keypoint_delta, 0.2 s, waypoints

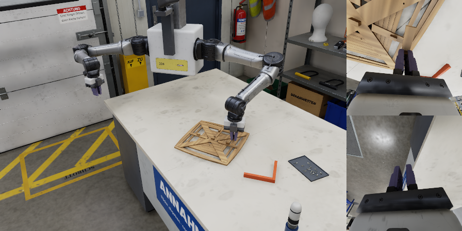R -485 697 1495, 0 100 0, 60 0 80, 13. L 248 819 1159, 1 100 0, 95 -1 -32, 7. Base. Camera 896, -3 51 86, 100 6 0

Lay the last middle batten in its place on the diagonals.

R500500500499500500499500500 L453499490491500500505500499 B500500500
